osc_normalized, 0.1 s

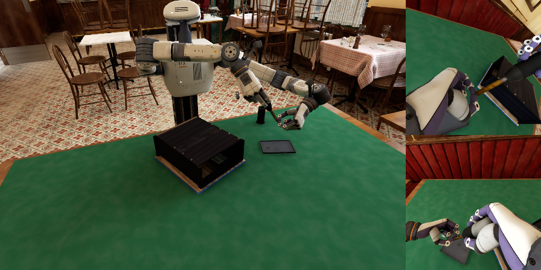R 611 180 1033, -2 61 -79, 97 -19 -17, 25, tips 15 24 124, 24 62 126, 6 65 125, -11 44 56, -22 41 51. L 607 252 909, -44 -80 -42, -90 35 28, 0, tips 18 -39 106, 20 -51 107, 7 -45 65, -10 -43 57, -22 -42 52. Base. Camera 1362 -284 1441, -81 22 -55, 29 96 -4

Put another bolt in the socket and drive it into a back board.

[-0.001, -0.005, -0.002, -0.004, -0.035, 0.046, 0.79, 0.000, 0.000, 0.000, 0.000, 0.000, 0.000, 0.000, 0.000, 0.000, 0.000, 0.000, 0.000, 0.000, 0.000, 0.000, -0.001, -0.003, 0.001, -0.025, 0.024, -0.020, 1.00, 0.000, 0.000, 0.000, 0.000, 0.000, 0.000, 0.000, 0.000, 0.000, 0.000, 0.000, 0.000, 0.000, 0.000, 0.000, 0.000, 0.000, 0.000]
